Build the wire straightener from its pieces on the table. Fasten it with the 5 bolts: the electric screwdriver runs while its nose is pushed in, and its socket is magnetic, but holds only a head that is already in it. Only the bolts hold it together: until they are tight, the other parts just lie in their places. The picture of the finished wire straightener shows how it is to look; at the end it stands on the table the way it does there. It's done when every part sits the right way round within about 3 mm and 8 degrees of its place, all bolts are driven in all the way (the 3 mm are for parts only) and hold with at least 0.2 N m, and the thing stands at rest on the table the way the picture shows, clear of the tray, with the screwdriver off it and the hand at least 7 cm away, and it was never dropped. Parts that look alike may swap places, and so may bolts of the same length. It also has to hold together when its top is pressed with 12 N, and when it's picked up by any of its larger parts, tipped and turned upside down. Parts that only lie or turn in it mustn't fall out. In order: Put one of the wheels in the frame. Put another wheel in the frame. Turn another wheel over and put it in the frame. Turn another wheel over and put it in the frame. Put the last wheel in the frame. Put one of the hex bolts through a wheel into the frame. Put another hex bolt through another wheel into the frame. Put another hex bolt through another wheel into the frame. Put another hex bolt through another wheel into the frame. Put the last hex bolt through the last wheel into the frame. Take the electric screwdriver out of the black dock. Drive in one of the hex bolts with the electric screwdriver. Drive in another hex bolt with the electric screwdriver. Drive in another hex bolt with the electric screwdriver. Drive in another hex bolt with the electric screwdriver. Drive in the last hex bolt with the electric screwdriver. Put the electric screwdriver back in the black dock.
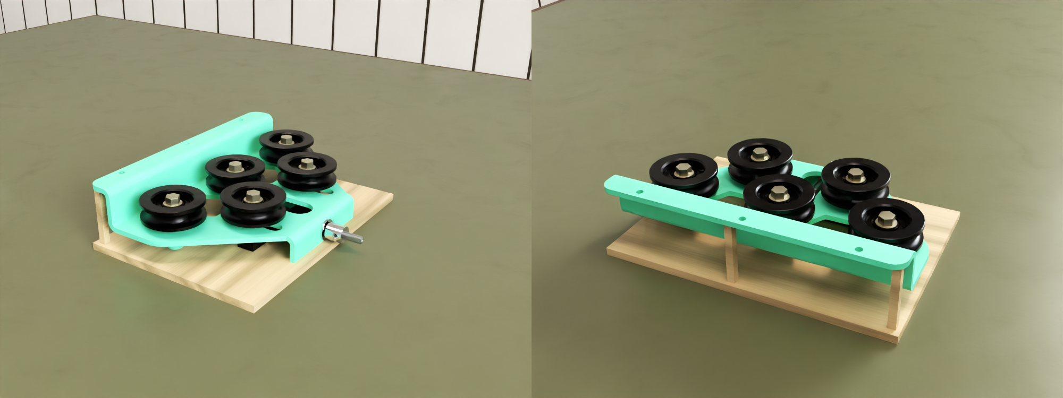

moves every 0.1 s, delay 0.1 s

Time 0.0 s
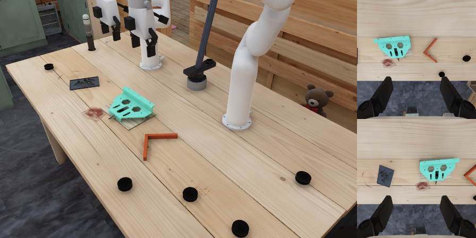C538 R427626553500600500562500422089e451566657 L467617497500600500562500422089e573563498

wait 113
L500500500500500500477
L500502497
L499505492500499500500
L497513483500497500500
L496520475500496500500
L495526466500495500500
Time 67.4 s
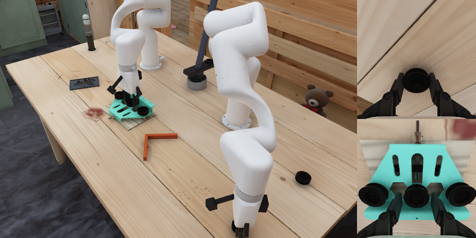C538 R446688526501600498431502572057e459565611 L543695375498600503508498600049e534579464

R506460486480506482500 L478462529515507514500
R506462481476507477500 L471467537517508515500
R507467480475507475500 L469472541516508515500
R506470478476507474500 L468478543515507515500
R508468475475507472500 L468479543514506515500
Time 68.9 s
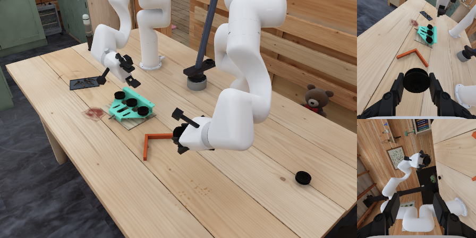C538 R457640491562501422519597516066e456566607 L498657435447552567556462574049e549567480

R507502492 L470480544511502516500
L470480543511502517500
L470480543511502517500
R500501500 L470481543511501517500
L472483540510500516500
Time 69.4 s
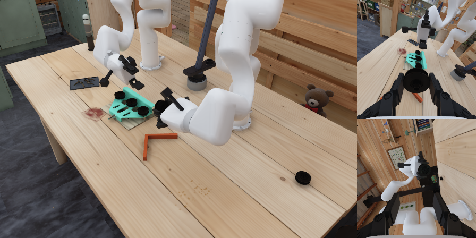C538 R461640487563500422520597516066e458567605 L483647458440521577570468564049e550565484

L476487533508500513500
L478490527505500508500
L479493526
L483496522
L488498516
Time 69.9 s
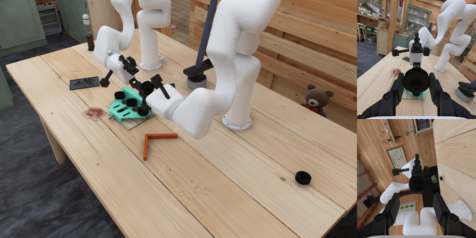C538 R461640487562500422520597516066e458567605 L470641475438500579576474559049e549565487

L494500508
L498500503
hold
L500500500
hold
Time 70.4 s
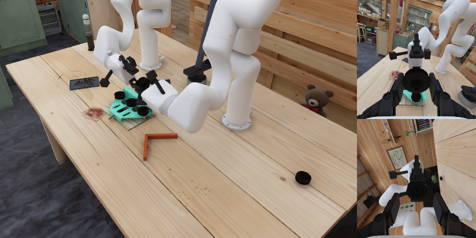C538 R461640487562500422520597516066e458567605 L467640479438500578576474560049e550564489

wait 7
R501500498
R504500495
R508500491
R511501488
R512501487
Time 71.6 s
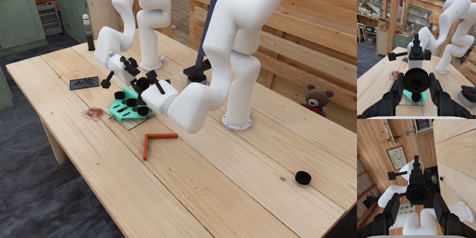C538 R463640484563500422520597517066e458568604 L467640479438500578576474560049e549564489

R511502489
R507502493
R503500496
hold
hold
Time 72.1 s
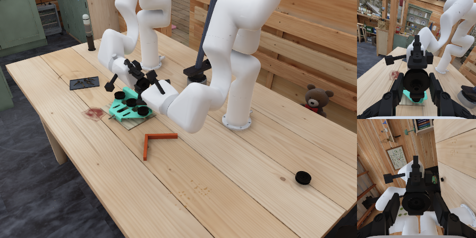C538 R467640480563500422520597516066e460569601 L467640479438500578576474560049e549564489

R499500500500500500464
hold
hold
hold
hold
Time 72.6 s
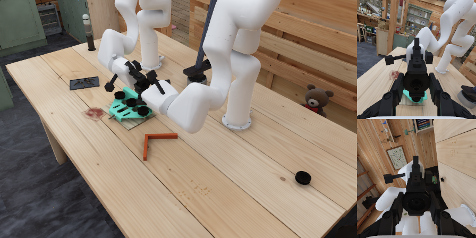C538 R466640480563500422520597516049e460569601 L467640479438500578576474560049e549564489

hold
hold
hold
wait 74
L500500500500500500517
hold
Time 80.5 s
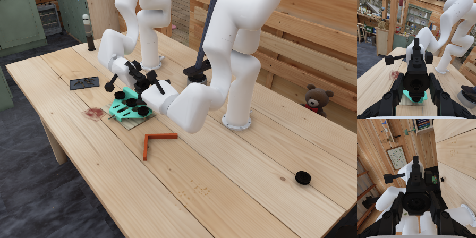C538 R466640480563500422520597516049e460569601 L467640479438500578576474560049e549564489

hold
R500498500
hold
R497499504 L503500496
R493499510501500500500 L507499490
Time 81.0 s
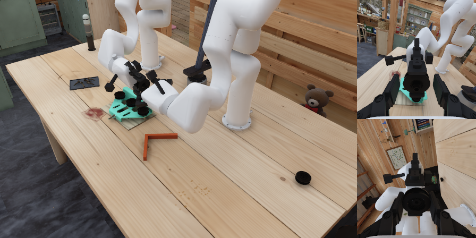C538 R466641480563501422520597517049e460569601 L467640479438500578576474560066e549564489

R486503517506500507500 L515499480499500499500
R482509523512499516500 L522501475498500496500
R478518527518498523500 L532504471495499491500
R475526529522498527500 L539508474493500486500
R473529530524497529500 L544511475491499484500
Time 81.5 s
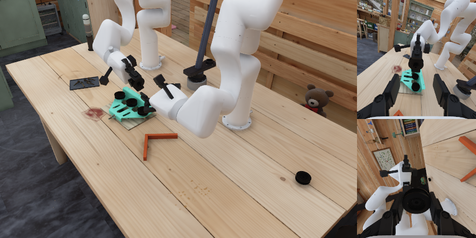C538 R459645490561524425502595532049e457565611 L476641470438507578574471561066e551564488

R472529530524496529500 L547514480491499483500
R469530531525495529500 L550515481491498482500
R470530532525494528500 L550515483491498483500
R470531533526493528500 L552515482491498483500
R471531533526493527500 L550515482491498484500
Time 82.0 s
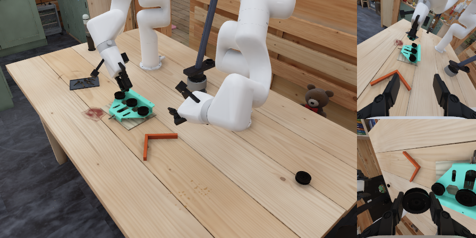C538 R446659505543574448461567563049e455563620 L498647459441533573563462568066e561562495

R473532531526492526500 L548514483491497484500
R474532529526492524500 L549513482490496484500
R479530524521494518500 L550514482490496484500
R485527517513497511500e511506479 L550514482490496484500
R492523510507499506500 L551514482490496484500
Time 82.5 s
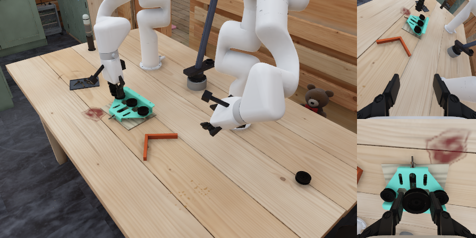C538 R431677522505600494432508573049e457564613 L526655449451562560545459579066e567562502

R498518505 L552515481490495484500
R499509502 L550516482490495485500e508501509
L550516482489495485500
L548514483489495486500
L550513483489494486500
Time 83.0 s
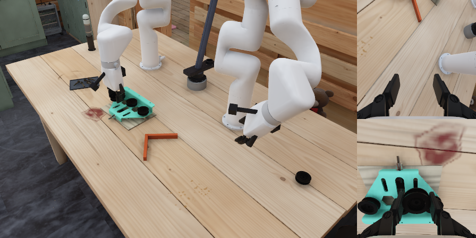C538 R429685525500600500431500573049e460566608 L553663439465583543527464590066e571562507

L552513481488493486500
L552514481488493486500
L551514481488493487500
L551514481488493487500
L549513482487493488500
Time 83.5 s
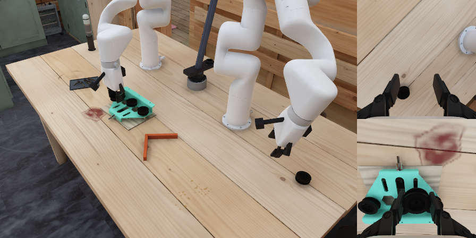C538 R429685525500600500431500573049e460566608 L580670429482596522508479597066e571562509

L550514483487493488500
L542517485489494490500
L530520487491496492500
L518520493495497495500
L508515497
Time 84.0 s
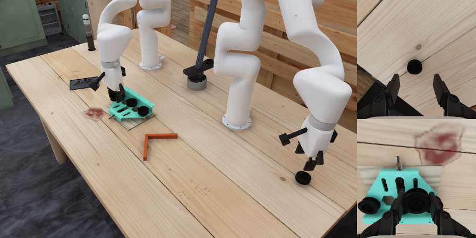C538 R429685525500600500431500573049e460566608 L602678421497600502495497600066e570562504

L502509498
L500504500
L499501500
hold
hold
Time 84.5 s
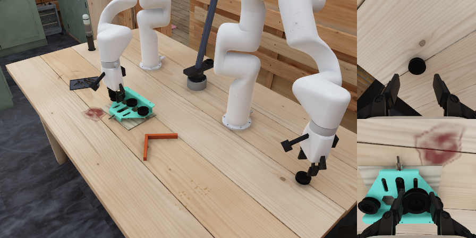C538 R429685525500600500431500573049e460566608 L604682420499600501494499600066e569562500

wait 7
R500500499
R500504499
R500510499
R500515500
R500517500
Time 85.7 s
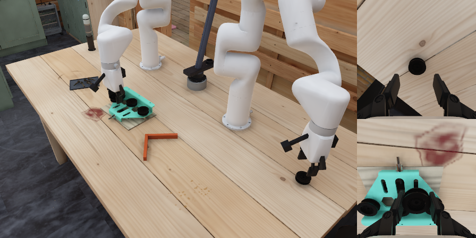C538 R429686525500600500431500573049e461567606 L604682420499600501494499600066e569562500

R500513499
R500508500
hold
hold
R500500500
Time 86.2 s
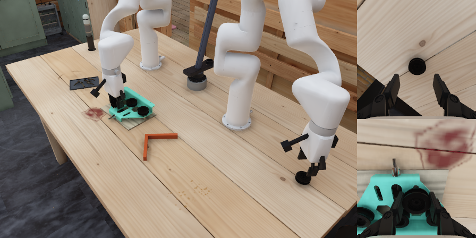C538 R429692524500600500431500573049e462568602 L604682420499600501494499600066e569562500

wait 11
R500501500
R500502500
R500503500
R501503500
R501502500
hold
R502502499
hold
R502502499
R503501499
R503501498
hold
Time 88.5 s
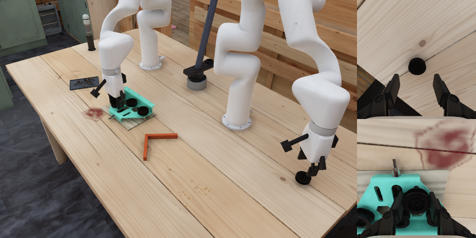C538 R429692524499600500432499573049e462569602 L604682420499600501494499600066e569562500

hold
R503501498499499499500
hold
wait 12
R503501498500498500500
R503501499500491500500
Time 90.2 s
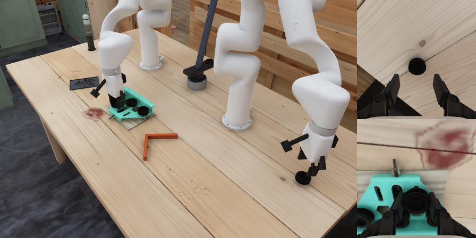C538 R429692524500600500431500573049e462569601 L604682420499600501494499600066e569562500

R502501499499484499500
R502501500499481499500
R502501501500480499500
R502502501500480500500
R502502501500480500500
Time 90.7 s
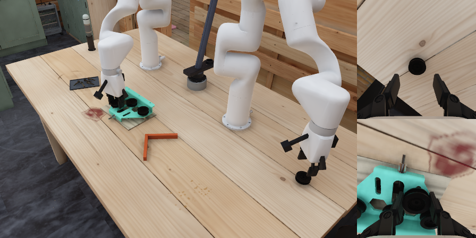C538 R429692524500600500414500551049e460568602 L604682420499600501494499600066e569562500

R502502501500480500500
R501502500500480499500
R501502500500480499500
R502502500501481500500
R502502501500481500500
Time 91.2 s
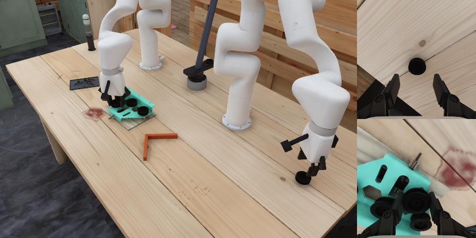C538 R429692524500600500402500518049e459568602 L604682420499600501494499600066e569562500

R502502501500480500500
R502502501500480499500
R502502500501480500500
R501502500500480500500
R502502500500480500500
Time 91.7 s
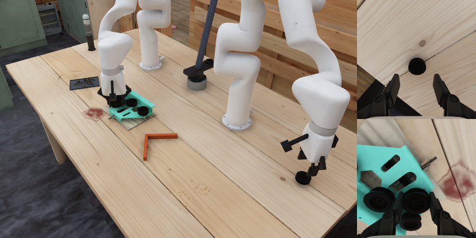C538 R429692524500600500401500483049e458568603 L604682420499600501494499600066e569562500

R502502501500481499500
R502502501501480500500
R502502501500480500500
R501502500500481500500
R501502500500480499500
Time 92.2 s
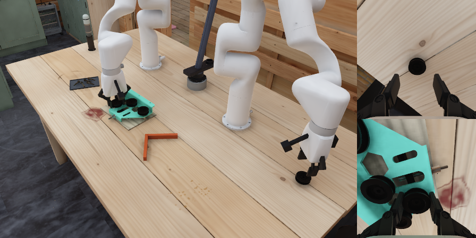C538 R429692524500600500413500451049e457568603 L604682420499600501494499600066e569562500

R502502500501480499500
R502502501500480500500
R502502501500480500500
R502502501500480500500
R501501500501481500500
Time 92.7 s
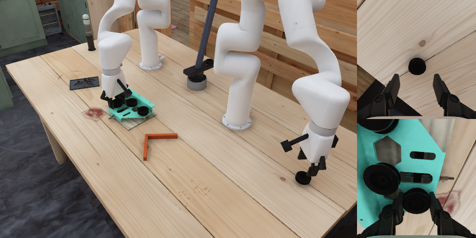C538 R429693524500600500433500426049e455568603 L604682420499600501494499600066e569562500

R500500499500481500500
R500501499500481500500
R500501499500481500500
R500502500500480500500
R500500500500506500500
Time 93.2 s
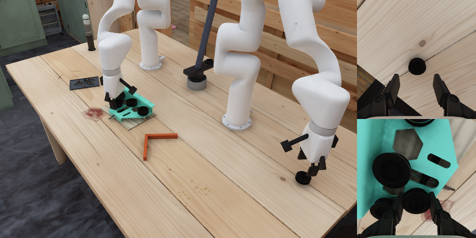C538 R429693524500600501461501408049e454568603 L604682420499600501494499600066e569562500

hold
hold
hold
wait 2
R500500500500501500500
R500501500500504500500
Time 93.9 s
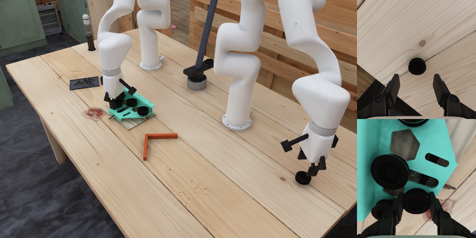C538 R429693525500600501457501410049e454568603 L604682420499600501494499600066e569562500

R500501500500507500500
R500502500500507500500
R500502500500506500500
R500502500500504500500
hold
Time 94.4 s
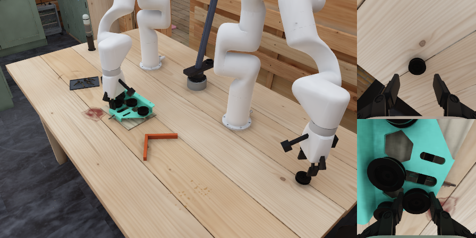C538 R429693524500600501447501415049e455568603 L604682420499600501494499600066e569562500

hold
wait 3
Re495500500
hold
hold
hold
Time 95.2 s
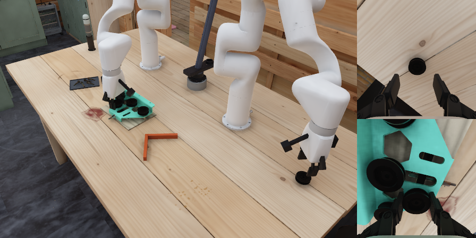C538 R429693524500600501447501415049e453568603 L604682420499600501494499600066e569562500

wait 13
L500503500
L501508500
L502517502
L503524502
L503527502500500499500
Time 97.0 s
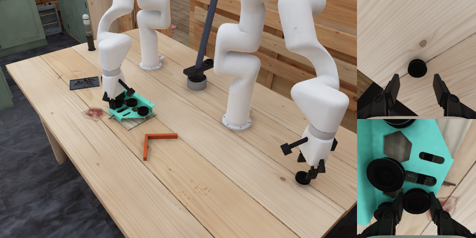C538 R429693524500600501447501415049e453568603 L604687420499600501494499600066e568562496

L502525500499500499500
L501521500
L501517501
L500511501
hold
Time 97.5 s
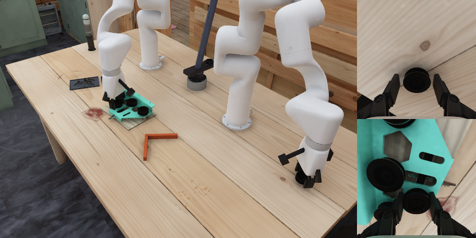C538 R429693524500600501447501415049e453568603 L605697421500600500494500600066e565565483

hold
hold
hold
L500500500500500500464
hold
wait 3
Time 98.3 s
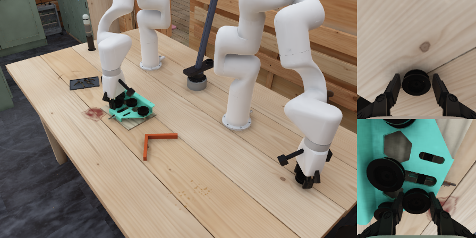C538 R429693524500600501447501415049e453568603 L605699421500600500494500600059e564565482

hold
hold
hold
hold
hold
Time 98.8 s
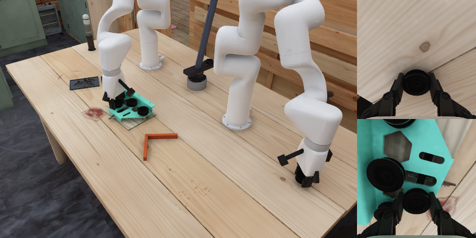C538 R429693524500600501447501415049e453568603 L605699421500600500494500600049e564565482

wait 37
R500502500500500500514
R500502500500500500505
hold
hold
hold
R500496501 L500495500
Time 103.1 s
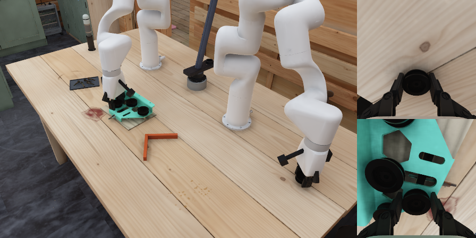C538 R429694524500600501447501415054e453568603 L605699421500600500494500600049e564565482

R500490501 L500489500
R499479500499502500500 L495478501500498500500
R498470502499506500462 L486469506500496500500
R489466510499514501500 L473468513500494500500
R479470521499523501500 L461474521500493500500
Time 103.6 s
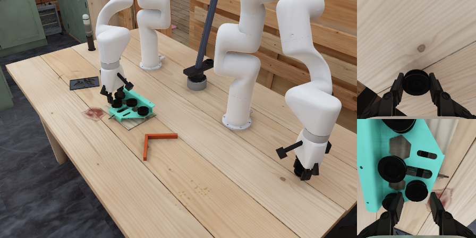C538 R428684525500600499442499419051e454566609 L601689423500600499490501600049e568563493

R469482531498528500500 L455485525501493500500
R464491535497529500500 L454490525501494500500
R462499538498528500500 L452494526501494501500
R461501539498527500500 L450495527500494501500
R462503538497525500500 L452496526500494501500
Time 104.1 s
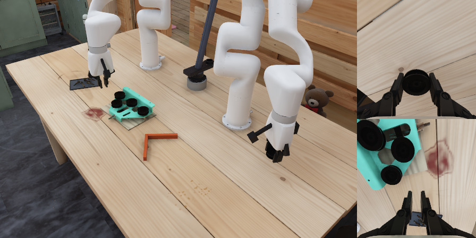C538 R411677542497600496410496457016e453562625 L578682436500600500478500598049e573565523

R461504537497525500500 L451497525501495500500
R460504537497525500500 L450497525501495500500
R460503538497525499500 L449498525501495501500
R461502540497525499500 L450499526500494501500
R462501538497525499500 L451500528501494501500
